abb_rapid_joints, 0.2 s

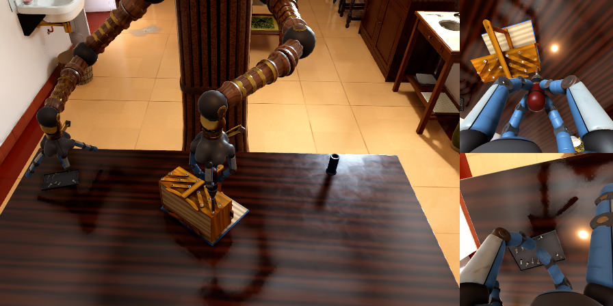R joints 94 49 -94 90 44 -94 -38, 476 -649 814, -13 -9 -99, 80 59 -15, 9, tips 0 -14 163, 143 0 160, -1 14 162, -146 0 158. L joints 12 88 -96 59 93 -84 -52, 837 13 1099, -2 -2 -100, 15 99 -2, 28, tips 0 23 177, 23 0 177, 1 -24 178, -24 0 178. Torso joints 465. Base. Camera 1720 48 1982, -75 2 -66, 1 100 2
T_ROB_R: MoveAbsJ [94.2,49.3,-94.2,89.8,43.8,-93.6,-37.9], vmax, fine, tool0;
T_ROB_R: g_MoveTo 9.0;
T_ROB_R: Set_thumb [0.0,-14.5,163.1];
T_ROB_R: Set_index [143.5,0.0,159.9];
T_ROB_R: Set_middle [-0.6,14.1,162.5];
T_ROB_R: Set_ring [-145.5,0.1,157.5];
T_ROB_L: MoveAbsJ [12.0,88.3,-95.6,59.2,92.6,-84.0,-51.6], vmax, fine, tool0;
T_ROB_L: g_MoveTo 27.8;
T_ROB_L: Set_thumb [0.0,23.0,177.5];
T_ROB_L: Set_index [22.6,-0.4,177.3];
T_ROB_L: Set_middle [0.5,-24.4,178.1];
T_ROB_L: Set_ring [-24.2,-0.4,177.9];
Set_torso [464.8];
Set_base [0.0,0.0,0.0];

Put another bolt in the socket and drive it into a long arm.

T_ROB_R: g_MoveTo 8.7;
T_ROB_R: Set_thumb [0.0,-14.4,163.1];
T_ROB_R: Set_index [146.7,0.0,156.8];
T_ROB_R: Set_middle [-0.5,14.2,162.5];
T_ROB_R: Set_ring [-145.7,0.1,157.3];
T_ROB_L: g_MoveTo 12.6;
T_ROB_L: Set_thumb [2.0,-4.0,159.5];
T_ROB_L: Set_index [-15.4,-0.4,150.4];
T_ROB_L: Set_middle [-0.5,18.6,146.1];
T_ROB_L: Set_ring [13.8,-2.3,150.9];
Set_base [0.1,0.1,0.0];
